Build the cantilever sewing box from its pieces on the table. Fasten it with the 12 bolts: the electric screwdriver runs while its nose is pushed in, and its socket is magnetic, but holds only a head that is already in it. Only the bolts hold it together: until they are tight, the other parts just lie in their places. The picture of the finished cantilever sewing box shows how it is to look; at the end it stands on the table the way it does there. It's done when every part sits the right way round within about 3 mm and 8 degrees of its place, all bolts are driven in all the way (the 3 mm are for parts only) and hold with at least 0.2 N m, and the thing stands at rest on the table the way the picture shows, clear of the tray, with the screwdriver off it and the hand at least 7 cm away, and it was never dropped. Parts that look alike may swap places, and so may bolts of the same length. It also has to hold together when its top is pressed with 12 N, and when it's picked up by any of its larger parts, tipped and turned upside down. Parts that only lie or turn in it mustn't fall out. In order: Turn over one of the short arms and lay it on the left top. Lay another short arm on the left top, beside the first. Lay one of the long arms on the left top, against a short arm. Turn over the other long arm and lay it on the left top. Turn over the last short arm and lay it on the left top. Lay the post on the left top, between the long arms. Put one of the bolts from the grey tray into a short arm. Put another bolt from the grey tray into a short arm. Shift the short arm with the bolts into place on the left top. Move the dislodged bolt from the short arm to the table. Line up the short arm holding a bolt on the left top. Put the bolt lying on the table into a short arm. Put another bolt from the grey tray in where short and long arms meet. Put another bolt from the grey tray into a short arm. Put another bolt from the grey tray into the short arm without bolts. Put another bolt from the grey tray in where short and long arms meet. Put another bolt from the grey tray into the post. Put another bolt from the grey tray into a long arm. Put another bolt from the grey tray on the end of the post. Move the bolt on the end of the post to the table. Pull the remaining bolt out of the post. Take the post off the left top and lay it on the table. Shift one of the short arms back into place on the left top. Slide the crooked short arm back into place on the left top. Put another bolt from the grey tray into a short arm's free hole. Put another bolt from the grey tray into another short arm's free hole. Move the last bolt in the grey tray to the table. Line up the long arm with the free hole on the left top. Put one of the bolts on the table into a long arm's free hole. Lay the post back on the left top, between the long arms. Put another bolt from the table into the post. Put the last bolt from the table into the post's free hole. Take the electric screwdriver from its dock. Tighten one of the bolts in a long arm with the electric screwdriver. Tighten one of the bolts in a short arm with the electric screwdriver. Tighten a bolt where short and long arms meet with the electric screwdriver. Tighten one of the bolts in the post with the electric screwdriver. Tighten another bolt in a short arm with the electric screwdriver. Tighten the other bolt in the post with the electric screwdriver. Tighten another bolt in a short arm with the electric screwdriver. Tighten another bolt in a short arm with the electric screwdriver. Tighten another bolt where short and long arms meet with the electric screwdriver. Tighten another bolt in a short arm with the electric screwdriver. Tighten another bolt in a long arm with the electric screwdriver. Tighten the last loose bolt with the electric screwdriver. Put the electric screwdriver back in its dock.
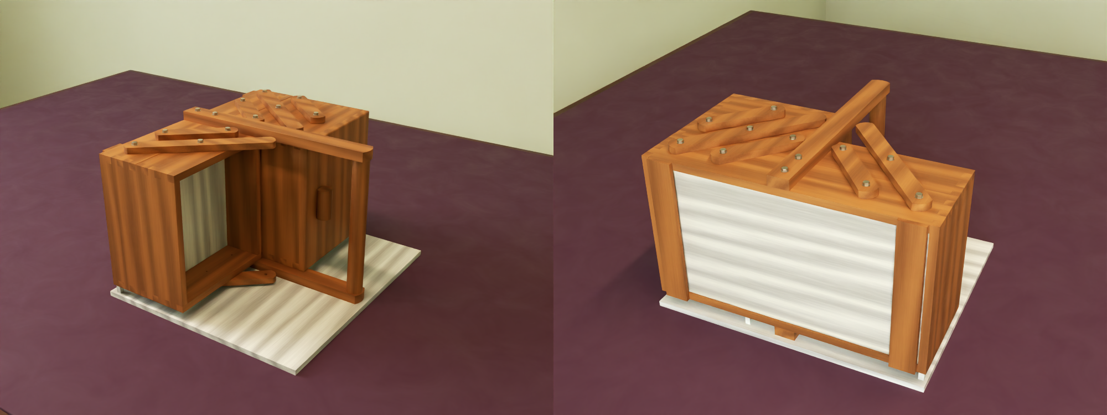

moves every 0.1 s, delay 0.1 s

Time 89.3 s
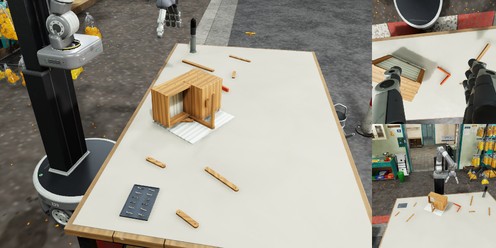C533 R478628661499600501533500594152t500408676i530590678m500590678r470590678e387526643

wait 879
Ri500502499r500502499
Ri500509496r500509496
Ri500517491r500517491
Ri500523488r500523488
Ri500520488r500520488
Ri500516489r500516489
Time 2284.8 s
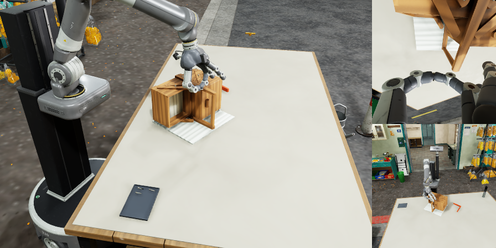C533 R517657551521597493570490570000t500487658i530615664m500509661r470615664e409563578

R517517466500512498500
R514526472500510499500
R512536479500507499500
R509542484500505499500
R506545486500505499500
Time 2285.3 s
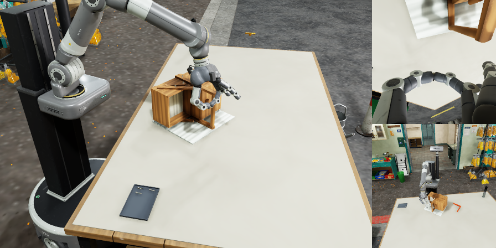C533 R526669533520597489584489553000t500487658i530615664m500509661r470615664e422571571

R505546487500505499500
R505546488499505498500
R505545489499504498500
R505543491500503499500
R504537493500503499500
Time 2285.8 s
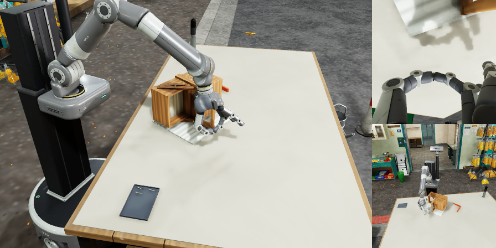C533 R529694526520597487589488545000t500487658i530615664m500509661r470615664e434581566

R502529497
R499521501499501499500
R498513503
R497508504
R497505503
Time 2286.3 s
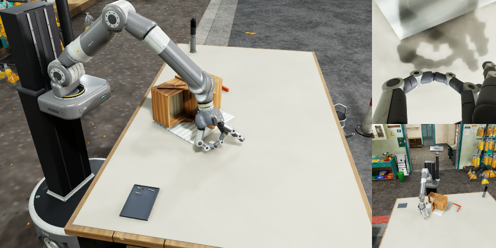C533 R530709524520597485590487541000t500487658i530615664m500509661r470615664e439587565

hold
R499501501
hold
R500500500
hold
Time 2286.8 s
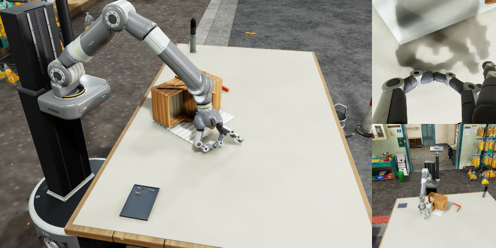C533 R529711525521597485590487542000t500487658i530615664m500509661r470615664e439587565

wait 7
R500501500
R500503500
R500504500
R500503500
R500503500
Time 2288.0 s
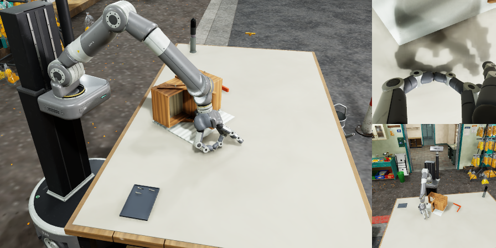C533 R529712525521597485590487542000t500487658i530615664m500509661r470615664e440588565

R500503499
R500503500
R500504500
hold
R500500500t500501500
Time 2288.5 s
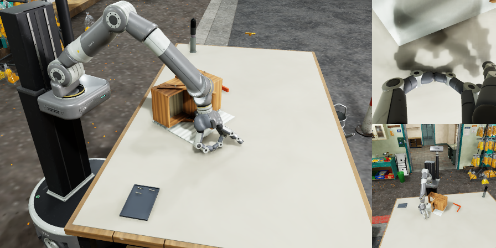C533 R529712525521597485590487542000t500487657i530615664m500509661r470615664e440588565

hold
hold
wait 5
Rm500499499
Rt500499500m500499500
Rt500498500m500502500
